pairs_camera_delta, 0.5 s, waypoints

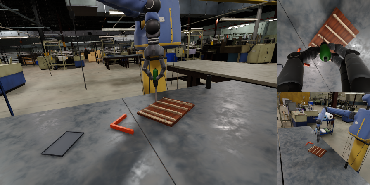R 96 -95 770, 9 94 33, 99 -5 -13, 16, tips 0 -20 176, 15 21 178, -15 15 177. Base. Camera 374, -6 -95 -31

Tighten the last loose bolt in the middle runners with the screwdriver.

position x=-11 y=+13 z=+14 rotation rx=+0.2 ry=+0.0 rz=+0.1 grip=-15 thumb thumb_x=+0 thumb_y=+23 thumb_z=-10 index index_x=+0 index_y=-24 index_z=-10 middle middle_x=+0 middle_y=-15 middle_z=-7 | base forward=+0 left=+0 turn_left=+0.0
